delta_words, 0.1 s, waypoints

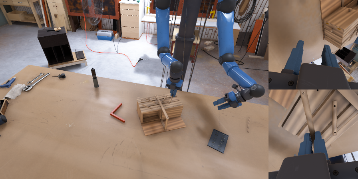R 263 772 814, 6 100 -1, -88 6 47, 9. L 531 777 709, -65 74 19, -72 -68 17, 40. Base. Camera 948, -1 67 75, 100 1 0

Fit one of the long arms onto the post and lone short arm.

R left 14 down 14 away 11 tipaway 2 cw 2 tipleft 4 close 2 L right 69 down 26 away 1 tipnear 3 tipright 13 B500500500
